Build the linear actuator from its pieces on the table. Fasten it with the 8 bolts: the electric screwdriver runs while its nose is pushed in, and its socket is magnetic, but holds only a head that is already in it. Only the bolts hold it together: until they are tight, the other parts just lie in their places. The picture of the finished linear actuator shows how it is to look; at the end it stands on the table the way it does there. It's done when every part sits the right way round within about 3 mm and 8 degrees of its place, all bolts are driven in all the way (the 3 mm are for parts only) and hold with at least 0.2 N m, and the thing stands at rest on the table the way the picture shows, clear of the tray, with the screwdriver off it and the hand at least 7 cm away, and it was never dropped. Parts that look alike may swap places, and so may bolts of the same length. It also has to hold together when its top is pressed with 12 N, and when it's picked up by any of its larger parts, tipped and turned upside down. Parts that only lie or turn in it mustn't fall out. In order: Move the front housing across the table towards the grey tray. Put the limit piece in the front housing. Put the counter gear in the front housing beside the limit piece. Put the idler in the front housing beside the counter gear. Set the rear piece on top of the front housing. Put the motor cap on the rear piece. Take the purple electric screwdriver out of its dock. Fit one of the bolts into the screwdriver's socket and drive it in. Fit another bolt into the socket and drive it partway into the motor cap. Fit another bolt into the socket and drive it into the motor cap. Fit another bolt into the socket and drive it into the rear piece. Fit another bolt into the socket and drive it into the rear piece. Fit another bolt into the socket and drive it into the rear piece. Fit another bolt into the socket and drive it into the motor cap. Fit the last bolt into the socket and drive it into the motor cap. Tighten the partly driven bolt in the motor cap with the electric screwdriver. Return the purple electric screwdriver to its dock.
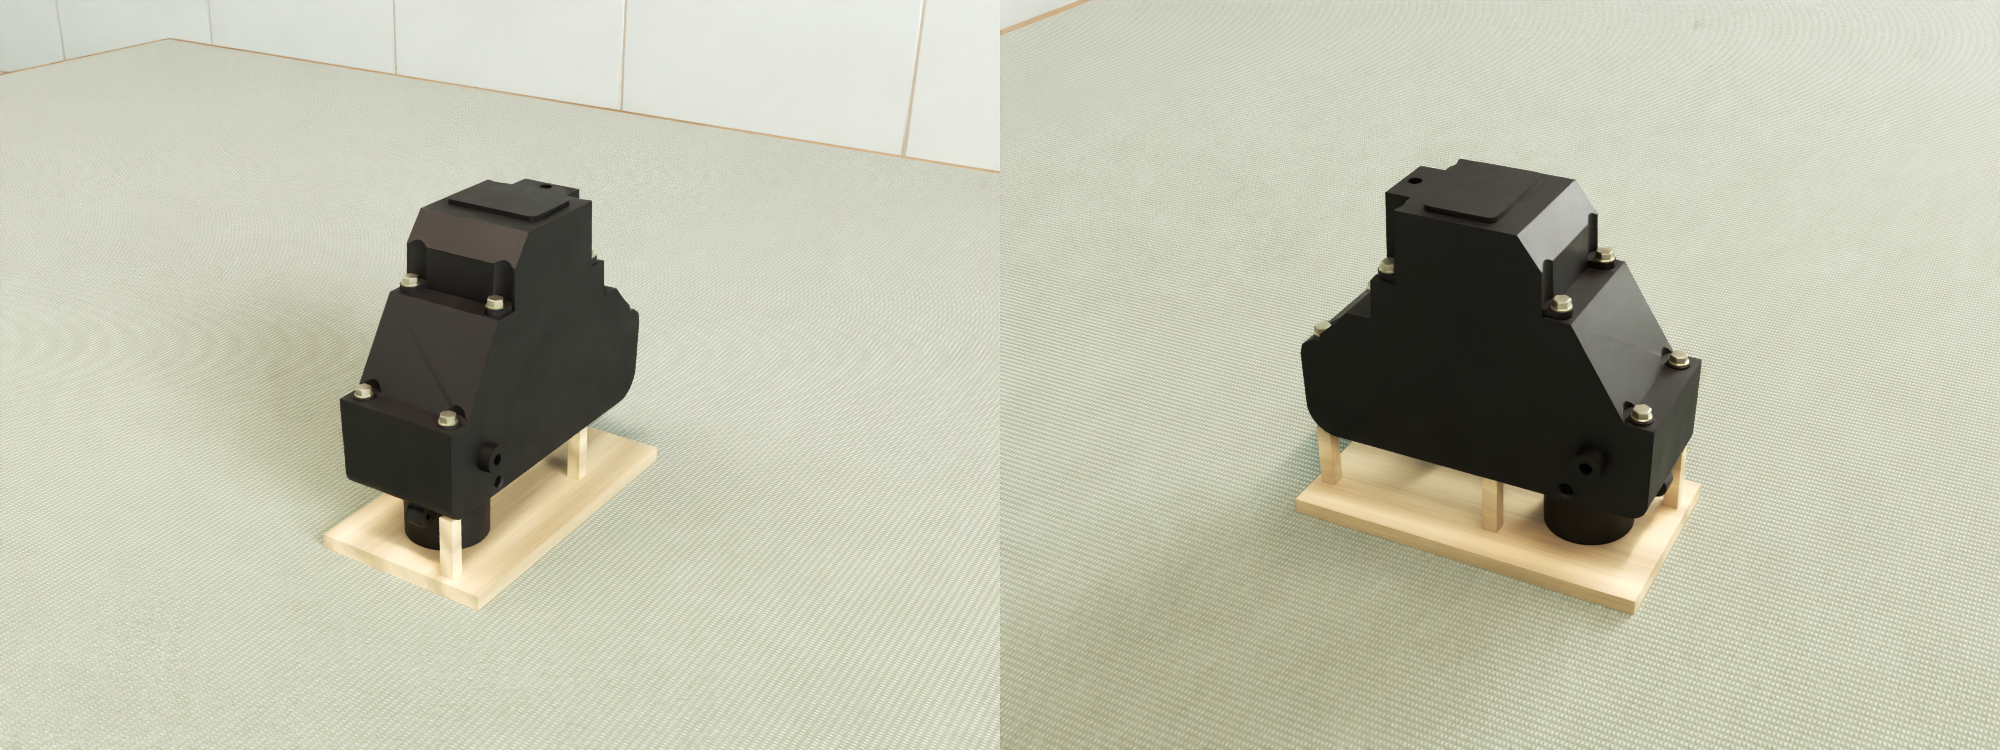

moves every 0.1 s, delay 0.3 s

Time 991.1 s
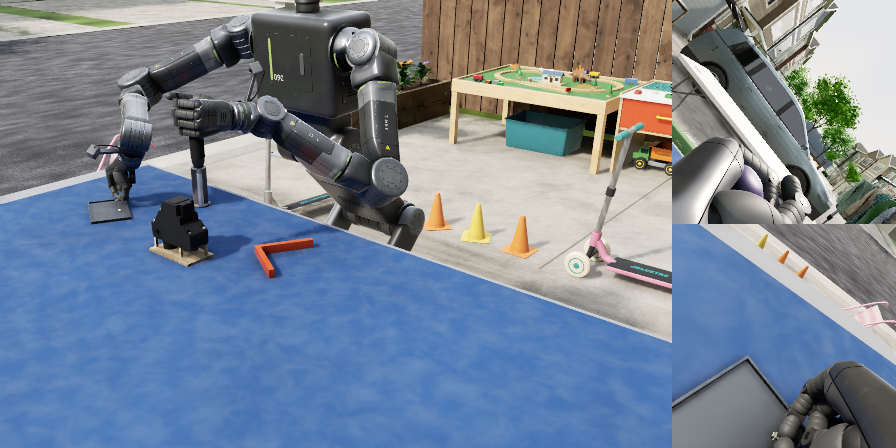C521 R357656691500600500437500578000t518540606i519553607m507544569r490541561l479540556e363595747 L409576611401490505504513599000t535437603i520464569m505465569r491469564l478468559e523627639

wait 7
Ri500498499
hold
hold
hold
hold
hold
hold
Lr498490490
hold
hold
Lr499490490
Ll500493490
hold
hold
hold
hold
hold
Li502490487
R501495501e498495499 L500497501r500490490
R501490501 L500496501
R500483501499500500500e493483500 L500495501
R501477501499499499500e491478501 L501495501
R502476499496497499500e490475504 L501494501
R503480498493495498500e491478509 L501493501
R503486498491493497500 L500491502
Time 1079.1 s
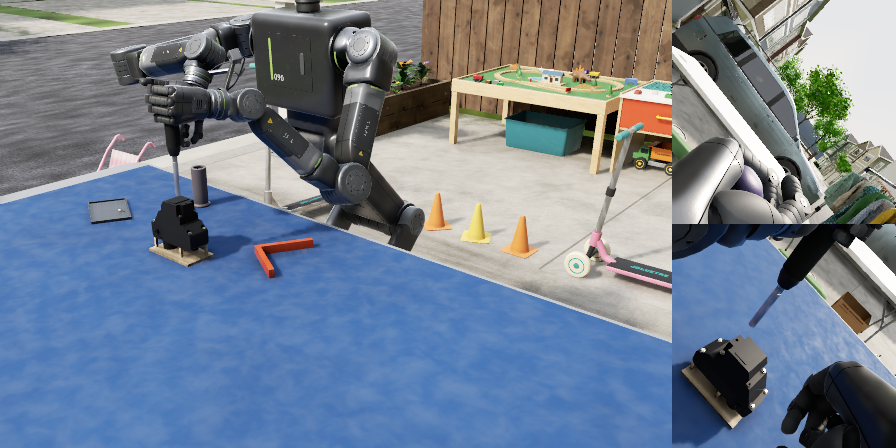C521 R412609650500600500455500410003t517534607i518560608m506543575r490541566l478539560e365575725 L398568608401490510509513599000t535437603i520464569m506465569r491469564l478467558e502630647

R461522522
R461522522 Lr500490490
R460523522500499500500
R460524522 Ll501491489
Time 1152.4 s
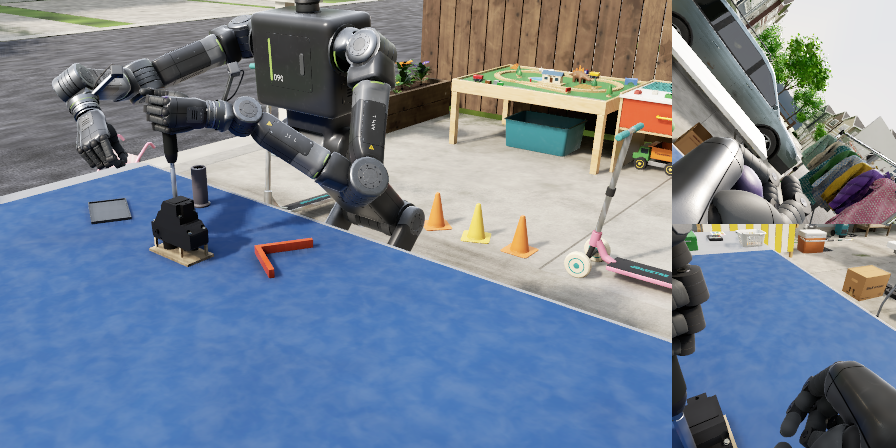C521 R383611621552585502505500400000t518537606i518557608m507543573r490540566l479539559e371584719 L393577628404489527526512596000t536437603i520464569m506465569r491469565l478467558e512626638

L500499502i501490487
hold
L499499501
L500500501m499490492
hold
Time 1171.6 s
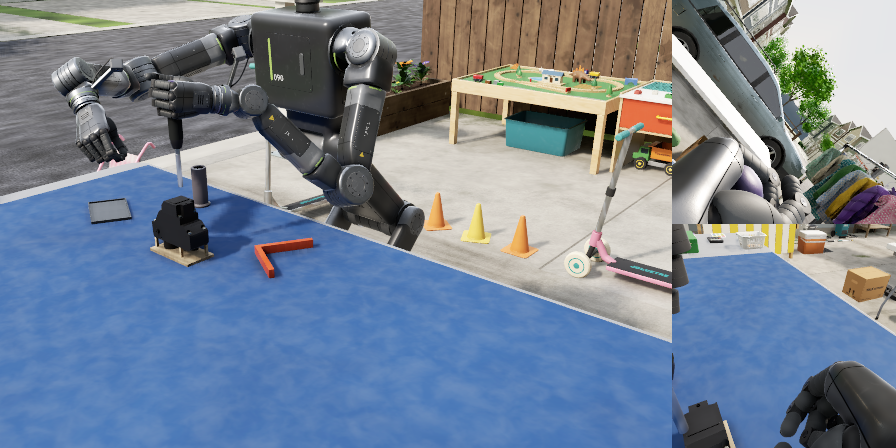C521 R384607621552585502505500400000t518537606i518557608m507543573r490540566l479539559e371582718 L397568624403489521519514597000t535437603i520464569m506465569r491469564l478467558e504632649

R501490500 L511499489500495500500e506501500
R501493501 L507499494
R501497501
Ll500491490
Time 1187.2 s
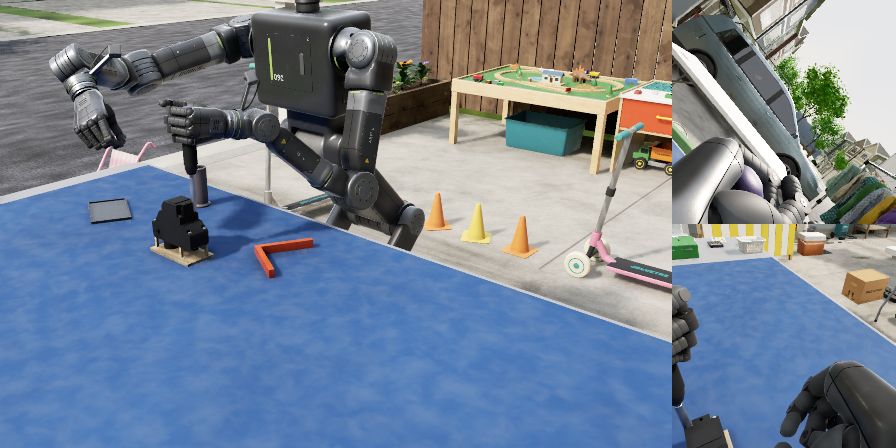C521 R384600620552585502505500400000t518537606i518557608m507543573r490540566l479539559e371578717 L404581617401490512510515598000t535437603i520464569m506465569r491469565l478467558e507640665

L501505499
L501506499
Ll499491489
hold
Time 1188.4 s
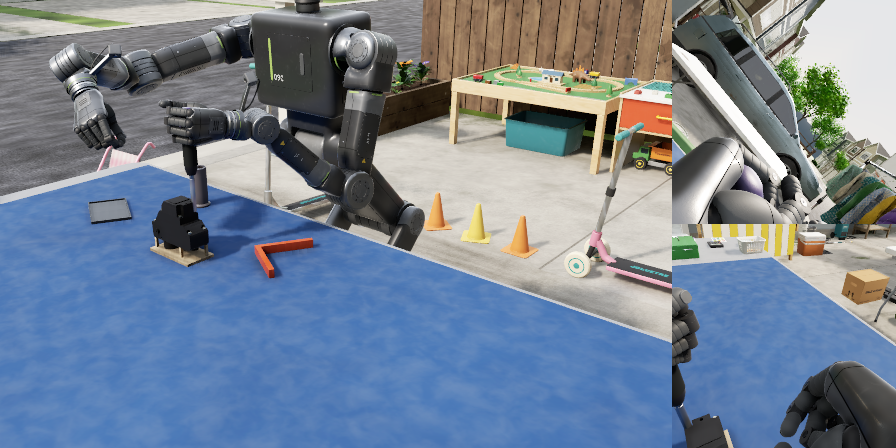C521 R384600620552585502505500400000t518537606i518557608m507543573r490540566l479539559e371578717 L404581617401490512510515598000t535437603i520464569m506465569r491469565l477467558e505640669

hold
hold
Ll501491489
L501506499
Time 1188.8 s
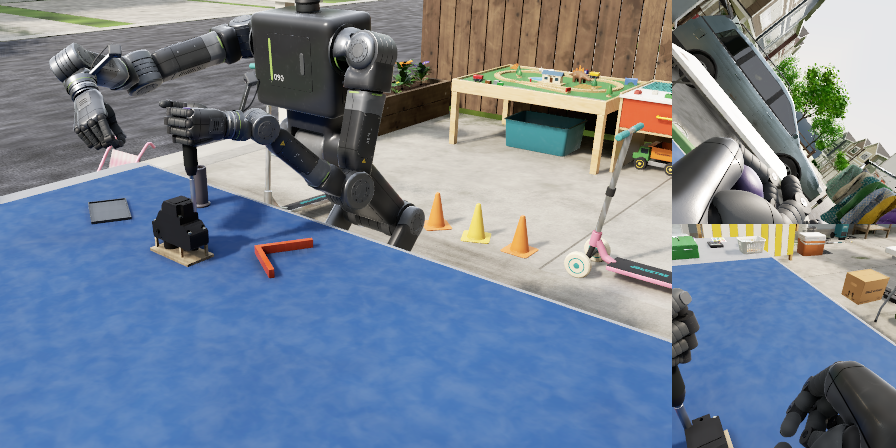C521 R384600620552585502505500400000t518537606i518557608m507543573r490540566l479539559e371578717 L404581617401490512510515598000t536437603i520464569m506465569r491469565l477467558e505640669

hold
L501506499501500500500l501493490
L501502499i501490486m499490492
L502482499e500495483
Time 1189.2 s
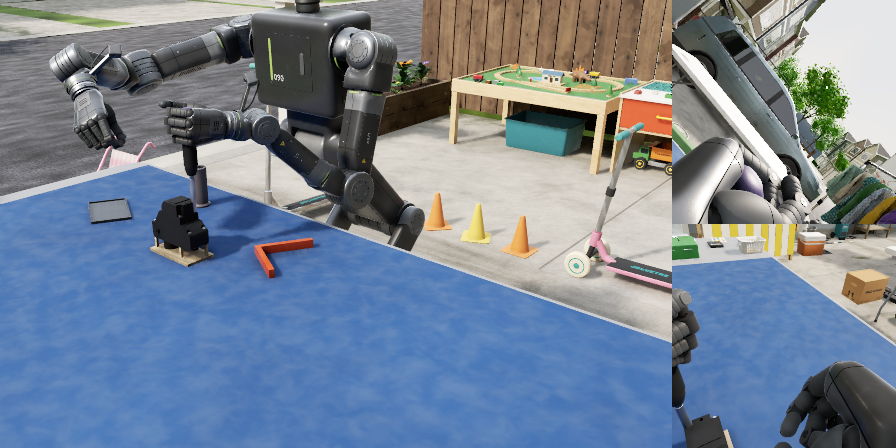C521 R384600620552585502505500400000t518537606i518557608m507543573r490540566l479539559e371578717 L404581617401490511510515598000t536437603i520464569m506465569r491469565l478467558e505640669

L504460499e498487463
L505456500e498484459
L504468502e499487469
L502486502
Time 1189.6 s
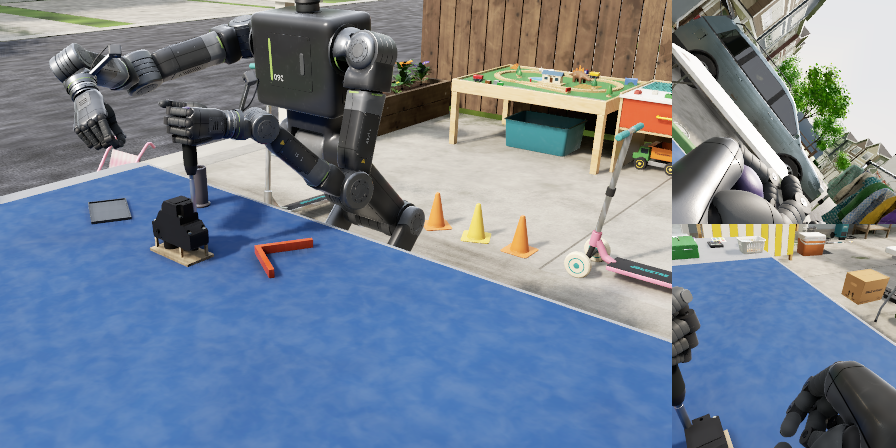C521 R384600620552585502505500400000t518537606i518557608m507543573r490540566l479539559e371579717 L404580617401491511510514599000t536437603i520464569m505465569r491469565l478467558e505640667

hold
hold
hold
hold
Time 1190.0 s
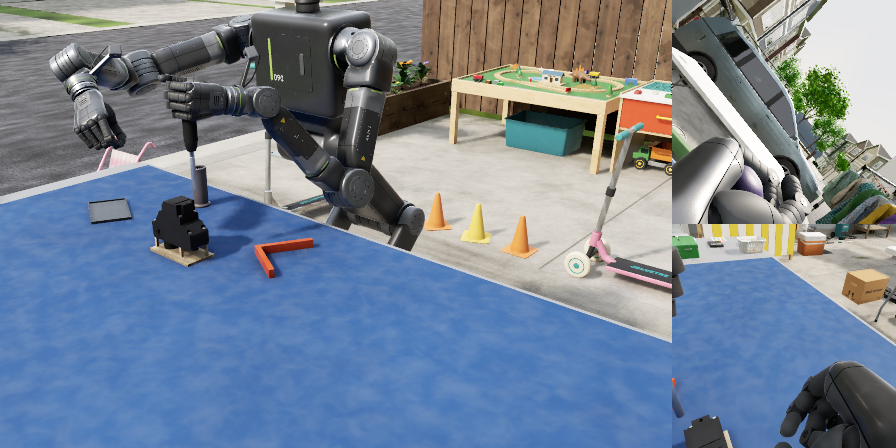C521 R384600620552585502505500400000t518537606i518557608m507543573r490540566l479539559e371578717 L405567616401490511509514599000t536437603i520464569m505465569r491469565l478467558e504635655

hold
hold
Lr500490490
hold
hold
Lm500491491
Lr499490490
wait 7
Li501490487
Ll500493490
hold
hold
Lm500490492
hold
hold
Lr498490490l501492490
hold
hold
hold
Lr499490490
hold
hold
hold
hold
hold
hold
Lr500490490
Li502491486m500491491
hold
hold
hold
Ll501492491
hold
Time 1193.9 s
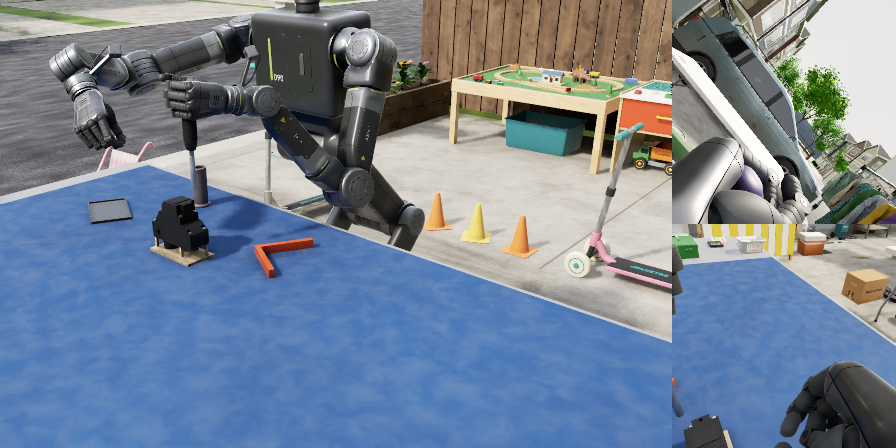C521 R384600620552585502505500400000t518537606i518557608m507543573r490540566l479539559e371578717 L405567616401489511510514599000t536437603i520464569m506465569r491469565l478467559e504635655

hold
hold
Lr499490490
hold
hold
hold
Li501491486
hold
hold
Lm500490492
hold
Lr498490490
hold
hold
hold
hold
hold
hold
Lr499490489
hold
hold
hold
Lm499491491r500490490l500493490
hold
hold
hold
hold
Lm500490491
Lr499490490
hold
Ll501492490
hold
hold
hold
hold
hold
hold
hold
hold
Lm500490492
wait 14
Lr498490490
hold
hold
Li501490487r499490490
L500498502m500491491
L500498506e501499498
L499498512500499499500e500500500
L498499521500498499500e498503506
L496499531500497500500e495505512
L495498540500496500500e492506516
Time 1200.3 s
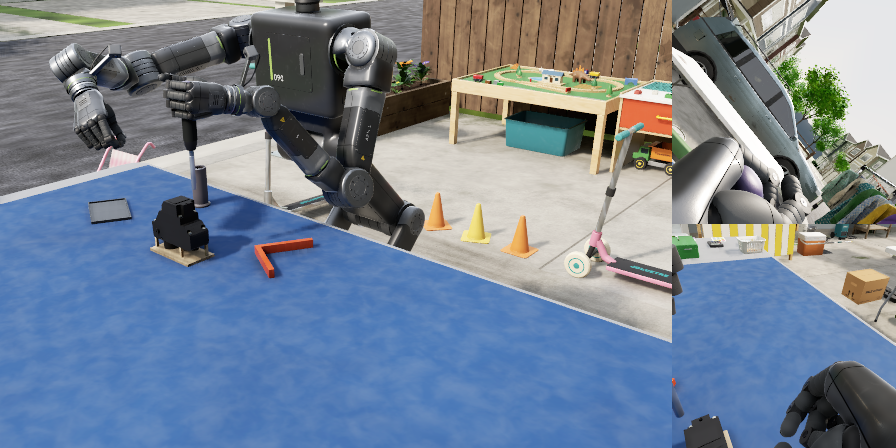C521 R384600620552585502505500400000t518537606i518557608m507543573r490540566l479539559e371578717 L405567617401489511510514599000t535437603i520464569m505465569r491469564l478467558e504635655

L494496545500496501500e490505516
L494497549500496501500e490503514
L494498551500496500500r500490490e490501509
L494498552500495500500e487499505
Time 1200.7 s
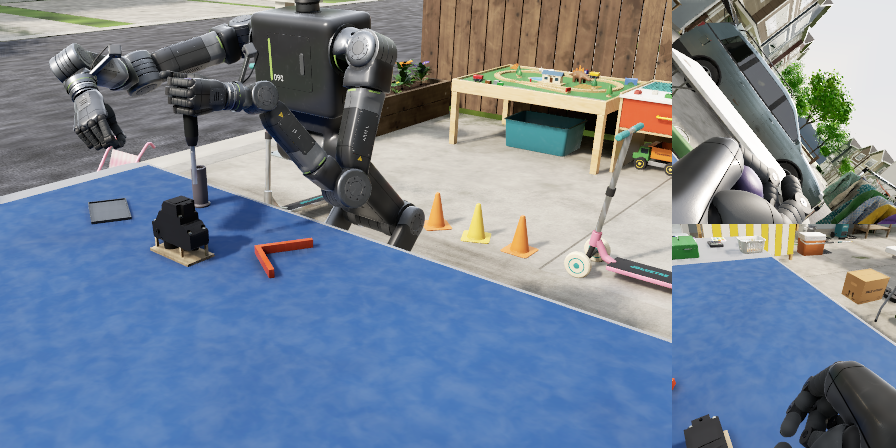C521 R384600620552585502505500400000t518537606i518557608m507543573r490540566l479539559e371578717 L404567627401489507506514599000t535437603i520464569m506465569r491469564l478467558e503637660

L494498552501495501500e483496501
L495498552501495501500e480496505
L496498551500496500500e477497512
L495499551500496500500e474494509
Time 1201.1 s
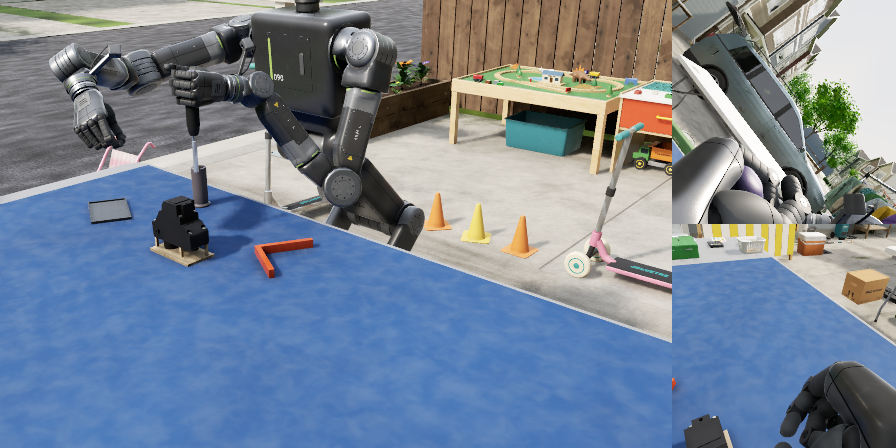C521 R384600620552585502505500400000t518537606i518557608m507543573r490540566l479539559e371578717 L401567647401488501499513599000t535437603i520464569m506465569r491469564l478467558e498637665

L495499551500496500500l501492490e469488502
L494499550500495500500e463482497
L494500548500496500500m500490492r499490490e461479498
L494504541500496500500e466480499
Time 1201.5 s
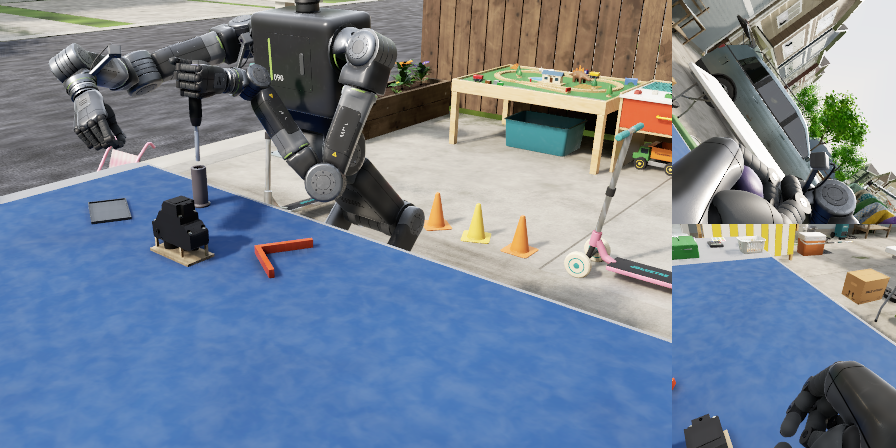C521 R384600620552585502505500400000t518537606i518557608m507543573r490540566l479539559e371579717 L399567667401486494493512599000t535437603i520464569m506465569r491469564l478467558e490636669

L496509531e475483497
L498515517500499499500e488490492
L500516506
L500514500i502491486
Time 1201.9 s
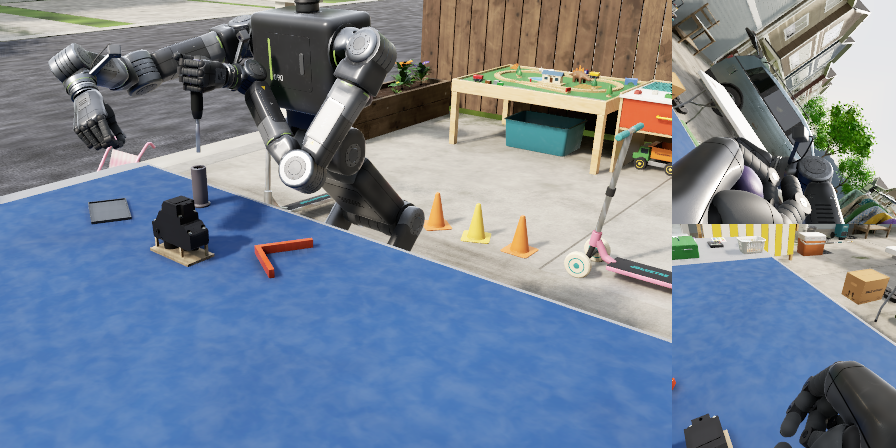C521 R384600620552585502505500400000t518537606i518557608m507543573r490540566l479539559e371578717 L397568686402485488486511598000t535437603i520464569m506465569r491469564l478467558e476629669

L501509500
L501504501
L501500501
hold
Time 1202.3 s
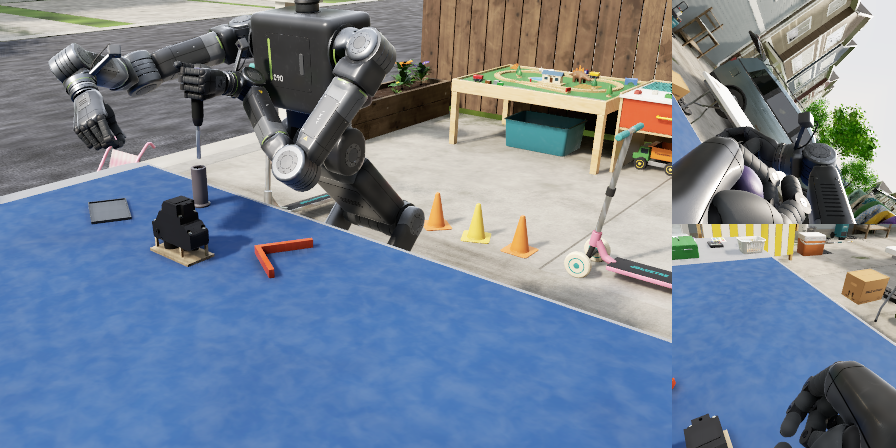C521 R384600620552585502505500400000t518537606i518557608m507543573r490540566l479539559e371579717 L396574690402485487485511598000t535437603i520464569m506465569r491469564l478467558e474627667

Lr498490490
hold
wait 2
Ll501492491
hold
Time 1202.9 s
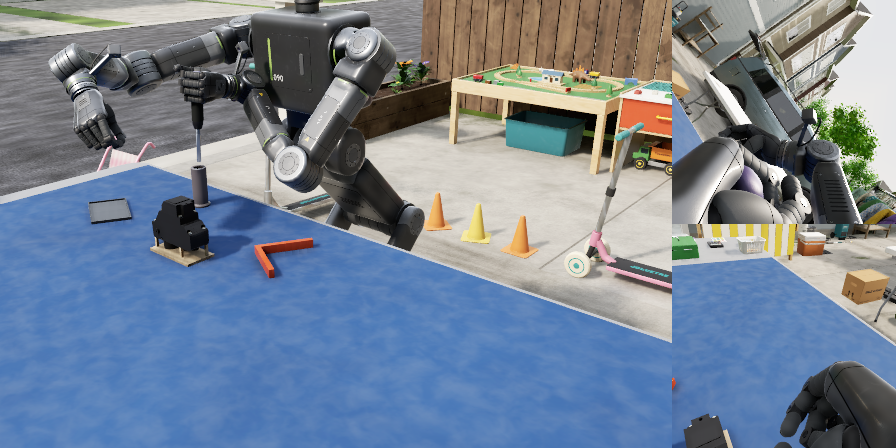C521 R384600620552585502505500400000t518537606i518557608m507543573r490540566l479539559e371579717 L396576690402485487485512598000t535437603i520464569m505465569r491469565l478467559e475627666

hold
hold
Li501491486r499490490
Lm499491491
hold
hold
hold
hold
hold
Lm500490491
Lr500489491
hold
hold
Lr499490490
hold
hold
hold
Ll500493490
hold
hold
hold
Lm500490492
hold
hold
hold
Lr498490490
Ll501492490
hold
Lr499490490
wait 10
Lm500491491
hold
hold
Lr500490490
hold
hold
Lr499490490
hold
hold
hold
Lm500490492
hold
hold
hold
hold
hold
Ll501492491
hold
hold
hold
hold
Lr498490490
Lm499490491
hold
hold
Lr499490490
hold
hold
hold
hold
hold
Lm500490491
hold
hold
hold
hold
Lr500490490
hold
hold
hold
Lr499490490
hold
hold
Ll501493490
hold
hold
hold
hold
Lm500490492
hold
hold
hold
hold
Lr498490490
Li502491487
hold
hold
hold
Lr499490490
hold
hold
hold
hold
hold
Lm500491491
hold
Ll500492491
hold
hold
hold
L501499501i501490486
L501501501
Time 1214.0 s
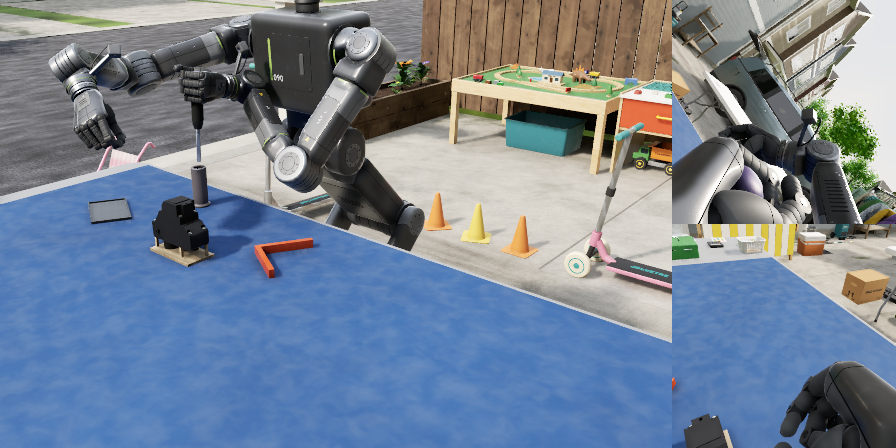C521 R384600620552585502505500400000t518537606i518557608m507543573r490540566l479539559e371579717 L396576690402485487485512598000t536437603i520464569m506465569r491469564l477467558e475627666

L501502501501500500500
L501503500r500490490e501499498
L501504500
L501504500m500490492l501492491
L501505500
L501504500r499490490
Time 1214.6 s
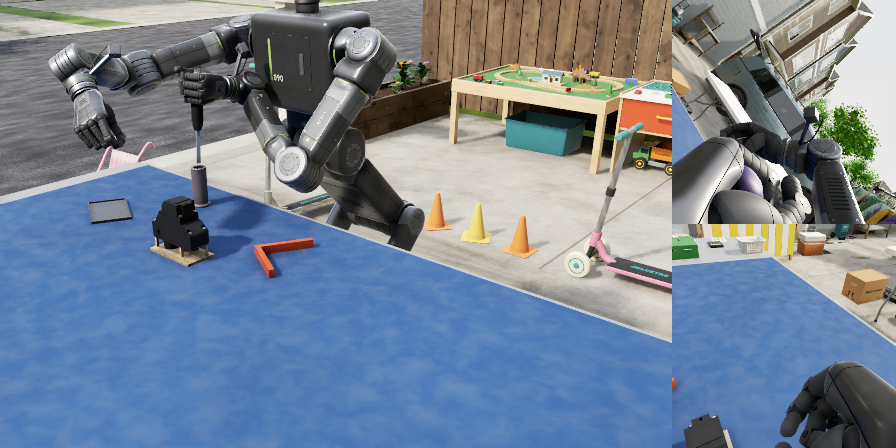C521 R384600620552585502505500400000t518537606i518557608m507543573r490540566l479539559e371578717 L396577690402485487485511598000t535437603i520464569m506465569r491469564l477467558e475628667

L501504501
L501504501
L501505501
L501505500
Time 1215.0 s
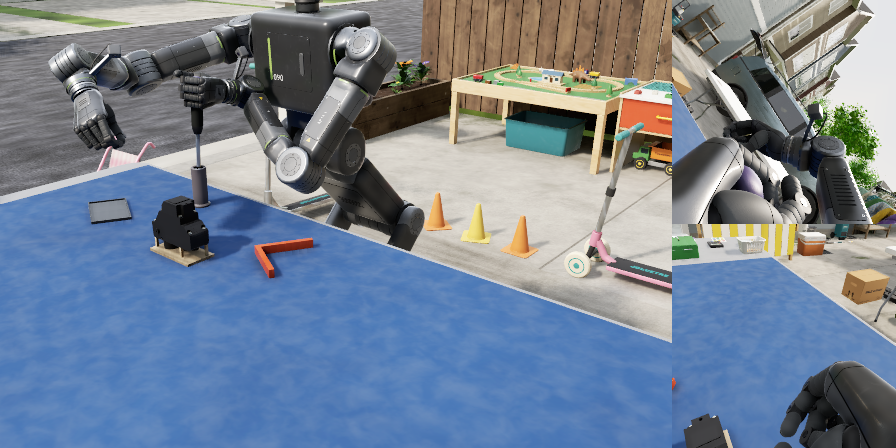C521 R384600620552585502505500400000t518537606i518557608m507543573r490540566l479539559e371578717 L396579690402485487485511598000t535437603i520464569m506465569r491469565l478467559e476628666

L501504500
L501504500
L501505500
L501505500l501493490
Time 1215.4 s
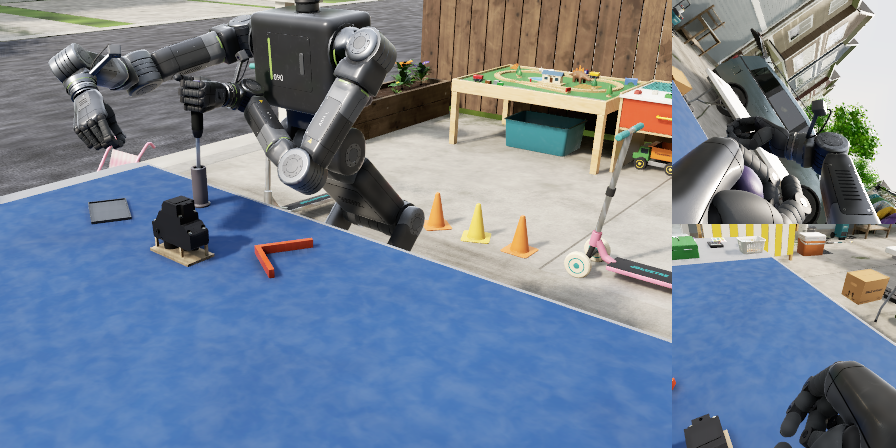C521 R384600620552585502505500400000t518537606i518557608m507543573r490540566l479539559e371578717 L395582691402485487485511598000t535437603i520464569m506465569r491469565l478467559e477629666

L501505500
L501504500e500500497
L501505500
L501505500r498490490
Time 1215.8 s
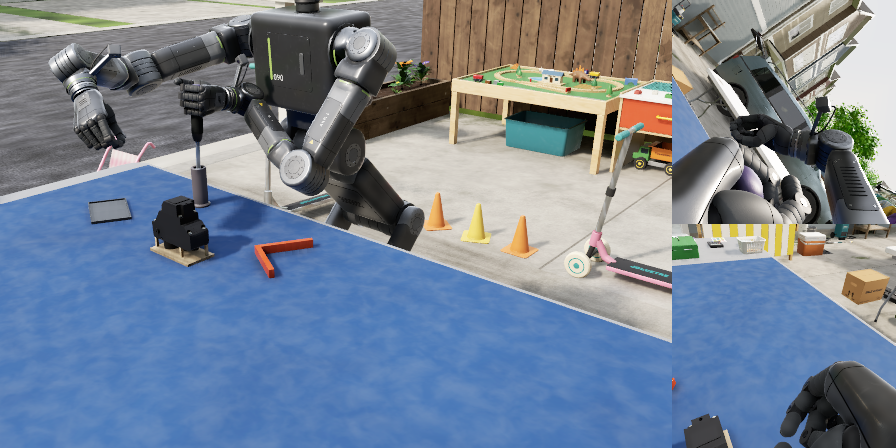C521 R384600620552585502505500400000t518537606i518557608m507543573r490540566l479539559e371578717 L395584691402485487485511598000t535437603i520464569m506465569r491469565l478467559e479630666

L501505500
L502504500
L502504500
L501505500m499491491
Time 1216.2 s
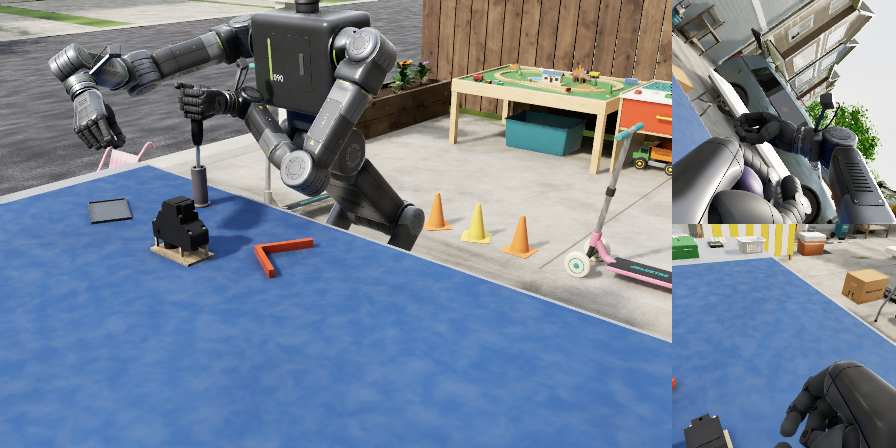C521 R384600620552585502505500400000t518537606i518557608m507543573r490540566l479539559e371579717 L395587691402485487485511598000t535437603i520464569m506465569r491469564l478467558e479630665

L501505500
L501504501r499490490
L502504501
L502504500
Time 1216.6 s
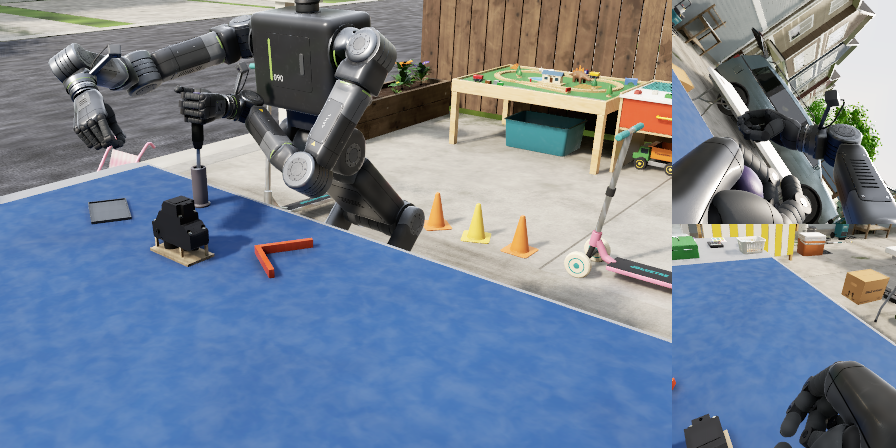C521 R384600620552585502505500400000t518537606i518557608m507543573r490540566l479539559e371579717 L395589690402485487485511598000t535437603i520464569m505465569r491469564l478467558e480631665

L501505499
L501505499
L501505500
L501504501
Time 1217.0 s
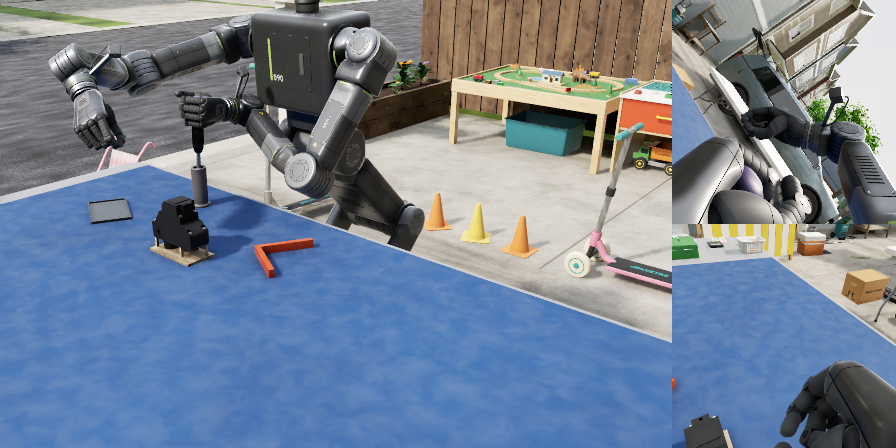C521 R384600620552585502505500400000t518537606i518557608m507543573r490540566l479539559e371579717 L395591691402485487485511598000t535437603i520464569m505466569r491469564l478467558e482631665

L501504501
L501504501e500499498
L501505500m500490492r500490490
L501504500
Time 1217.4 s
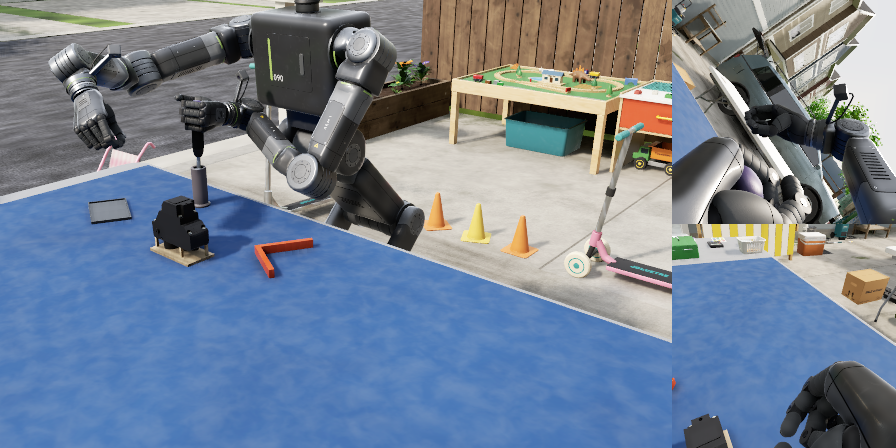C521 R384600620552585502505500400000t518537606i518557608m507543573r490540566l479539559e371579717 L395594690402485487485511598000t535437603i520464569m505466569r491469564l478467558e483632665

L501505501
L502504501e506505506
L501505501
L501504500e508507508
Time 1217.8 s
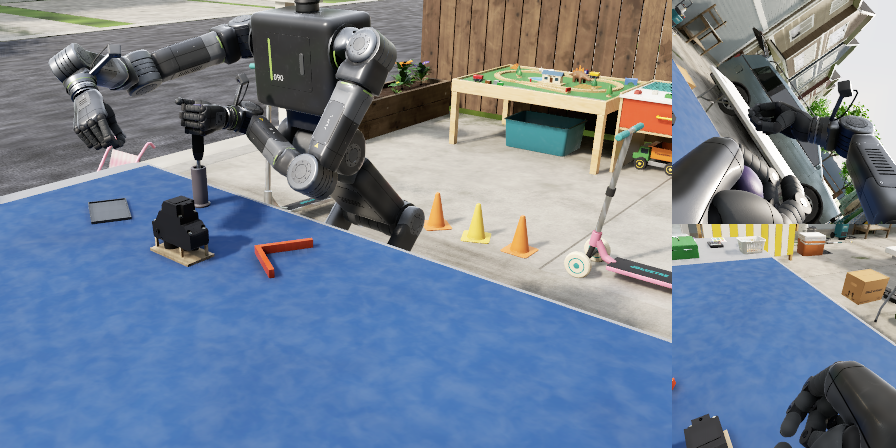C521 R384600620552585502505500400000t518537606i518557608m507543573r490540566l479539559e371578717 L395596690402485487485511598000t535437603i520464569m505465569r491469564l478467558e483632665

L500505500r499490490l501492491
L501505500
L501505501
L501504501
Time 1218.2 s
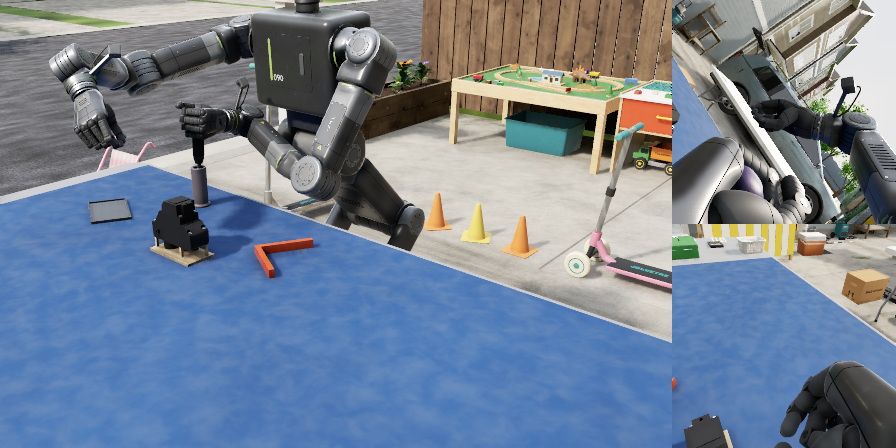C521 R384600620552585502505500400000t518537606i518557608m507543573r490540566l479539559e371579717 L395599691402485487485511598000t535437603i520464569m505465569r491469564l478467558e486634667

L501504500
L501498500
hold
hold
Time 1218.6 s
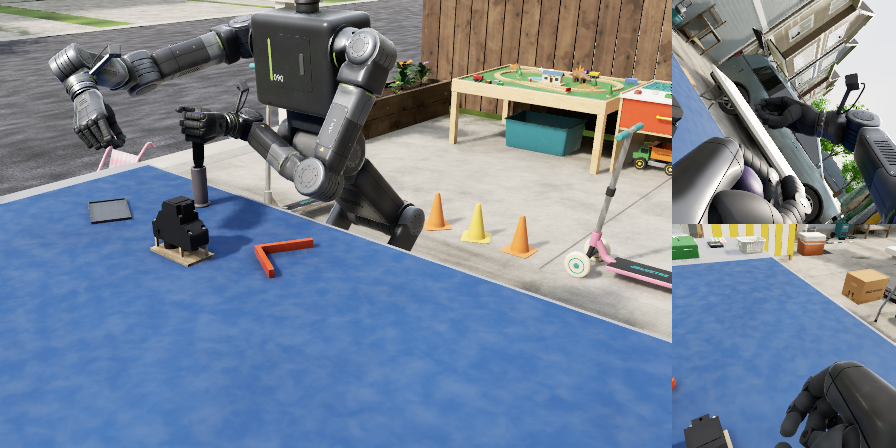C521 R384600620552585502505500400000t518537606i518557608m507543573r490540566l479539559e371579717 L395601691402485487485511598000t535437603i520464569m505465569r491469565l478467559e487635668

hold
hold
Lr498490490
hold
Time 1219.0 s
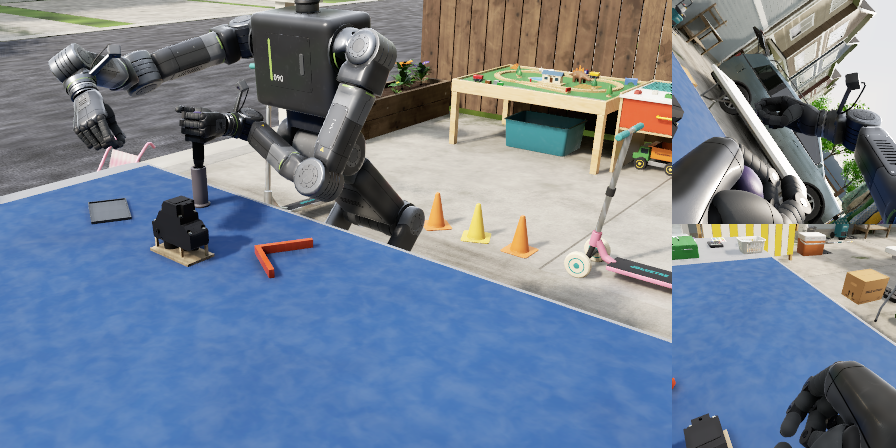C521 R384600620552585502505500400000t518537606i518557608m507543573r490540566l479539559e371579717 L394601691402486487485511598000t535437603i520464569m505465569r491469565l478467559e487635668

hold
Lm500491491
L501498499
L501498498r499490490l500493490
L501498497500499501500
L502499497
L502501498500500500500
L501503499
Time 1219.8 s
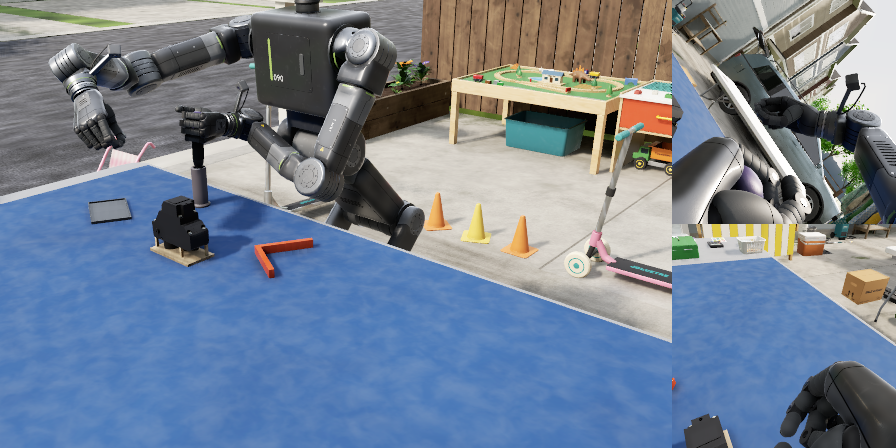C521 R384600620552585502505500400000t518537606i518557608m507543573r490540566l479539559e371579717 L394601690402485487485511598000t535437603i520464569m505465569r491469564l478467558e487635668

L501504499
L501504500
L502504500
L501503501l501492491
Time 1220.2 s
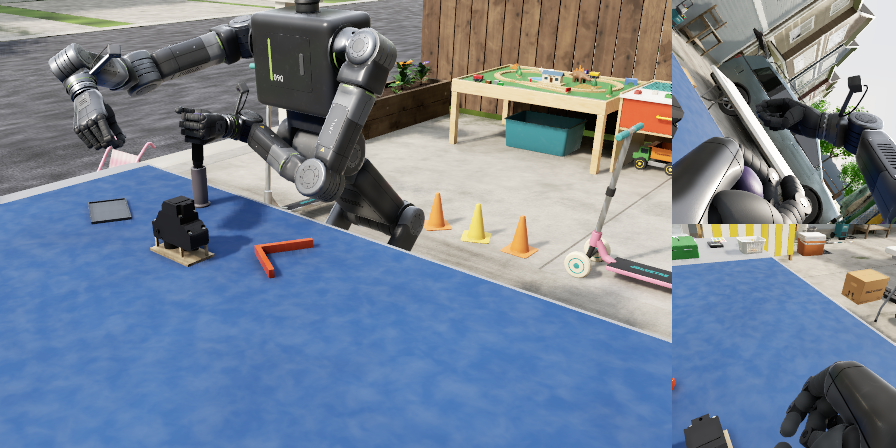C521 R384600620552585502505500400000t518537606i518557608m507543573r490540566l479539559e371579717 L395601689402484487485511598000t535437603i520464569m505466569r491469564l477467558e488635667

L501502500i502491487r500490490
L501498500m500490492
hold
L502498500
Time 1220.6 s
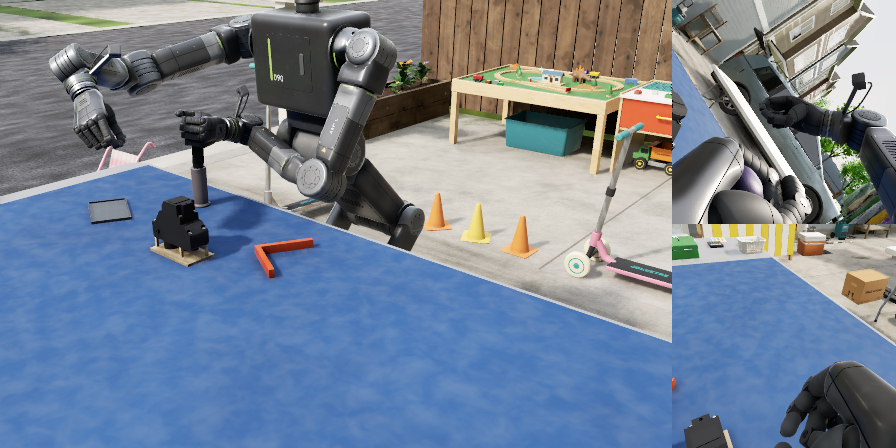C521 R384600620552585502505500400000t518537606i518557608m507543573r490540566l479539559e371579717 L395603690402484486485511598000t535437603i520464569m505466569r491469564l477467558e488635667

hold
hold
Lr499490490
hold
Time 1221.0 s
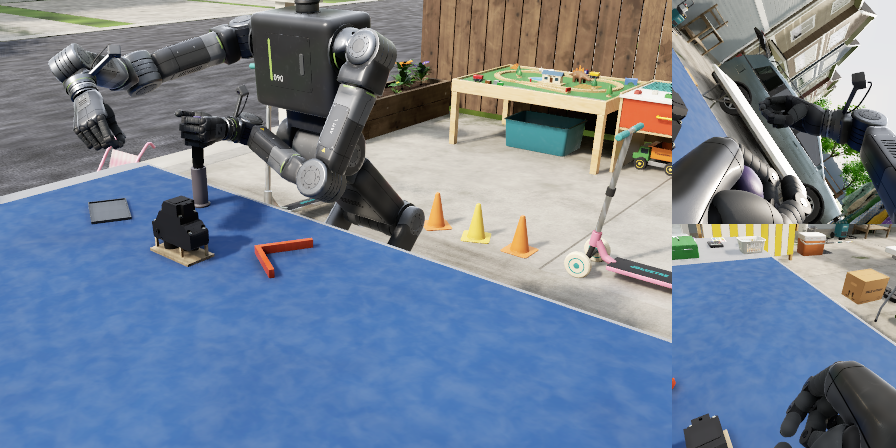C521 R384600620552585502505500400000t518537606i518557608m507543573r490540566l479539559e371579717 L395603689402484486485510598000t536437603i520464569m506465569r491469565l478467558e488635667

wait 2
L501499500500500500500t499499500i500498499m500497497r499496496l500497497
Lt499508508i500501513m500499503r499497499l500497498
Lt495528520i501489541m499488531r499498516l501501505
Lt490555521i502456554m499463549r497473548l500493531
Lt482561512i502437540m500433547r495440554l497463547
Lt487543502i500449514m500443524r497429535l495430534
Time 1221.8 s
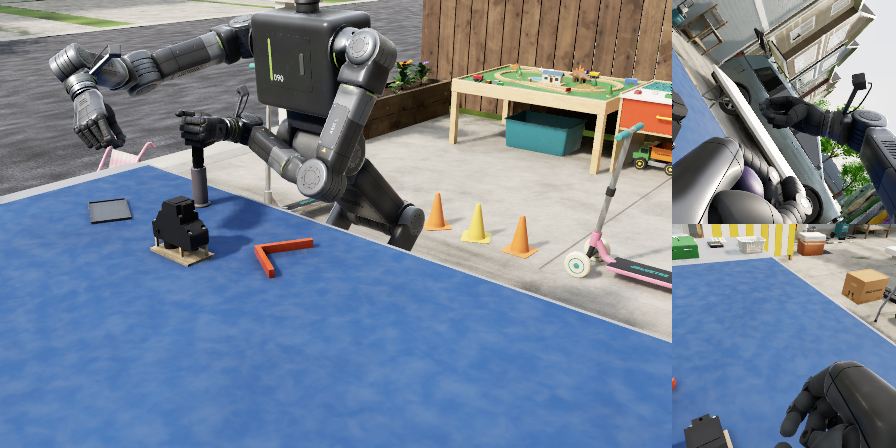C521 R384600620552585502505500400000t518537606i518557608m507543573r490540566l479539559e371579717 L395603689402484486485510598000t536439605i520464573m506466571r491469567l477467560e488635668

Lt489523496i499473498m498472505l496441511
Lt495510497i499488497m499487499l497466494
Lr501493498l500489495
hold
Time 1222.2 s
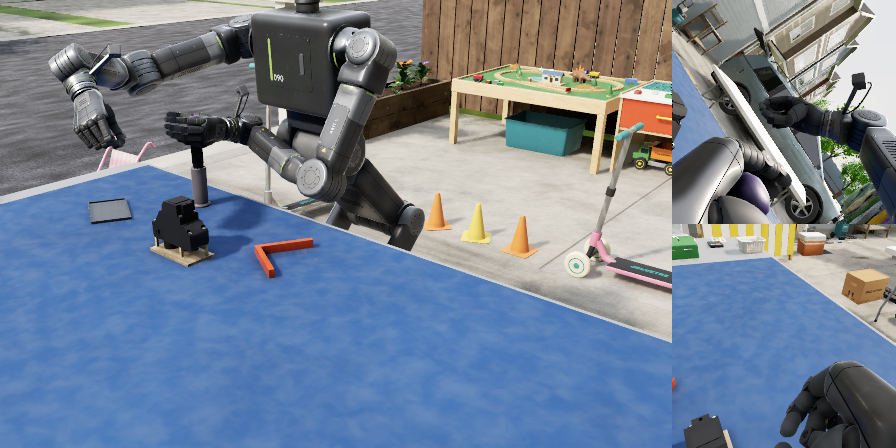C521 R384600620552585502505500400000t518537606i518557608m507543573r490540566l479539559e371579717 L395603689402484486485511598081t520502626i522406627m505406626r486415624l475431609e488635667

Ll500497499
L504498501
L508497502
L514493504
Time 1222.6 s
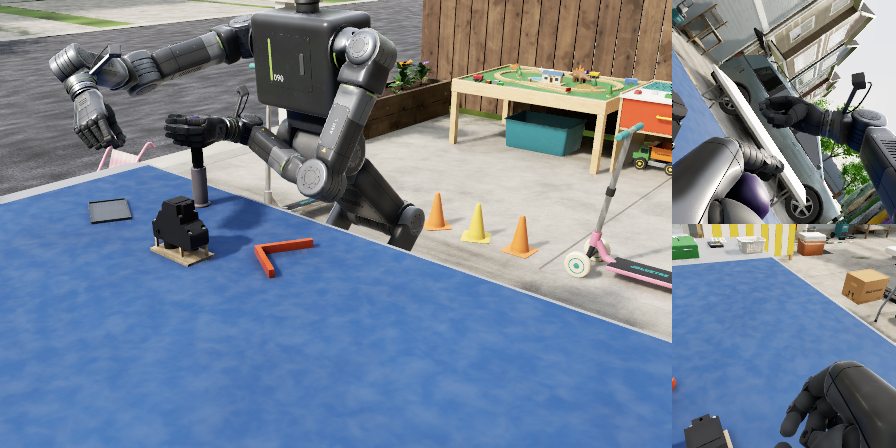C521 R384600620552585502505500400000t518537606i518557608m507543573r490540566l479539559e371579717 L395603689402484487485511598096t515512623i521396625m504394626r488394622l472397603e488635667

L518488505
L514479504
L507469501e491496500
L503462500
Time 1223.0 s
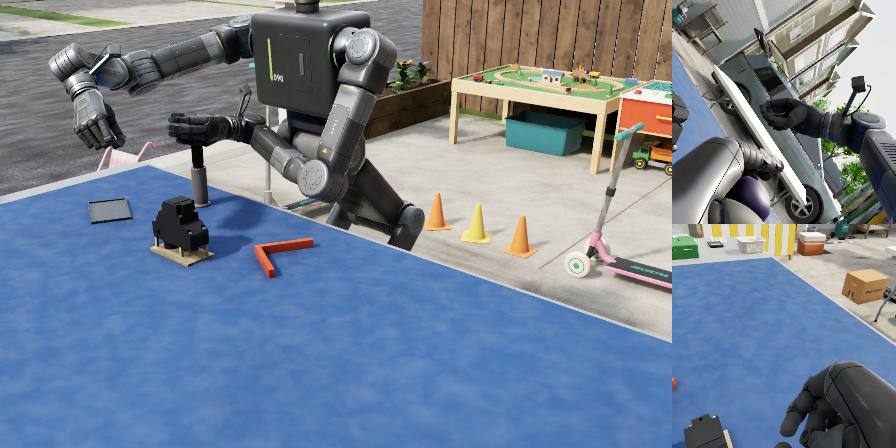C521 R384600620552585502505500400000t518537606i518557608m507543573r490540566l479539559e371579717 L397602690402484487485511598096t515512623i521396625m504394626r488393622l472397603e490636667

L502461500
L502464501e483494504
L502467501
L502475501
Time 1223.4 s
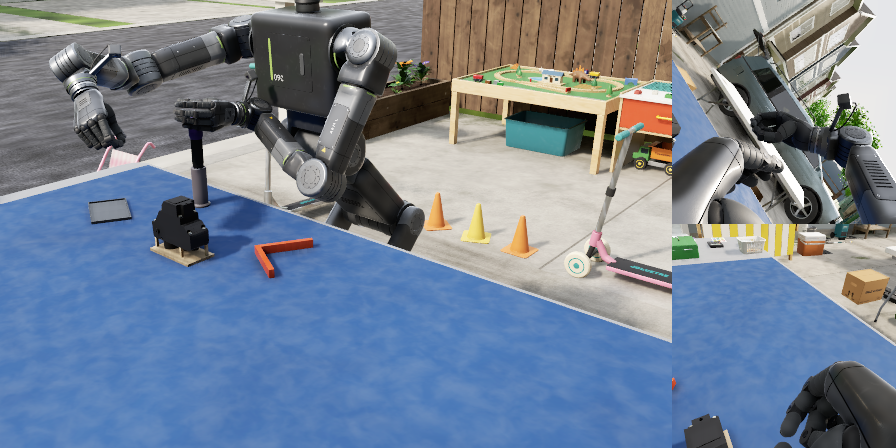C521 R384600620552585502505500400000t518537606i518557608m507543573r490540566l479539559e371578717 L401591691402484486485510598096t515512623i521396625m504394626r488393622l472397603e487635668

L501483500
L501491500
L501495500
hold
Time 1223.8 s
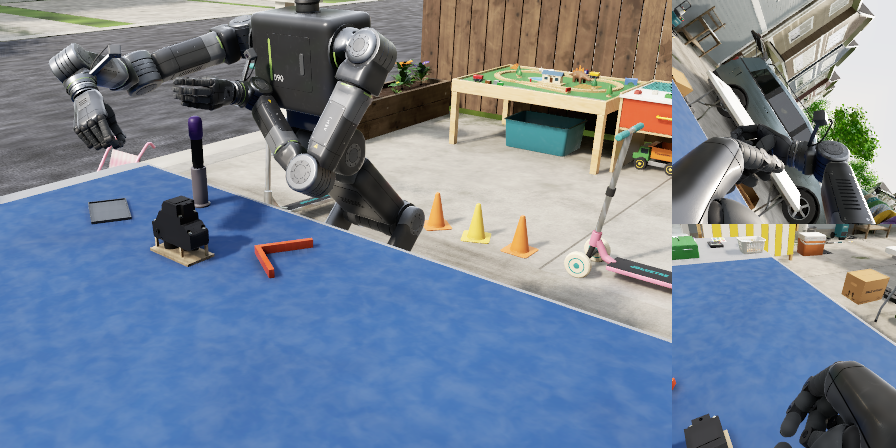C521 R384600620552585502505500400000t518537606i518557608m507543573r490540566l479539559e371579717 L401579691402484487485511598096t515512623i521396625m504394626r488393622l472397603e481633670

hold
hold
hold
hold
